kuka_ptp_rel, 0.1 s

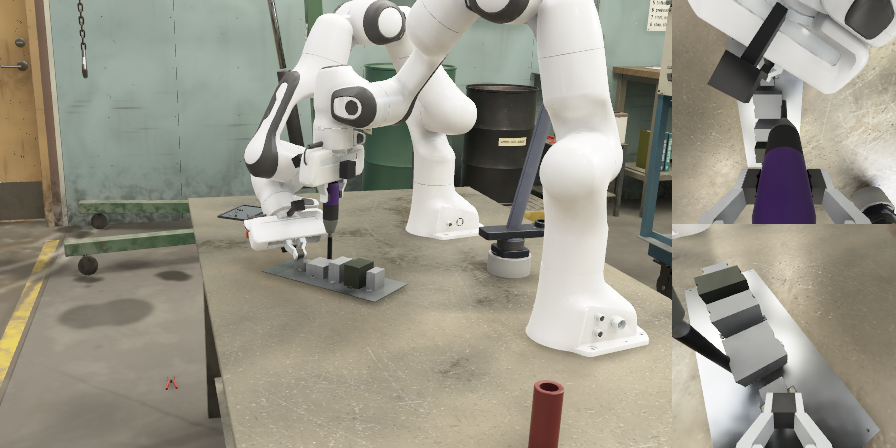R joints 17 31 1 130 82 55 25, 487 -95 805, -17 80 -57, 98 20 -2, 0. L joints 45 12 5 126 -2 42 3, 418 -64 950, 1 0 -100, -75 -66 -1, 37. Camera 793 1524 1346, -23 -93 -27, -97 23 1

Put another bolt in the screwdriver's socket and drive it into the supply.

L: GRIP(0.0)
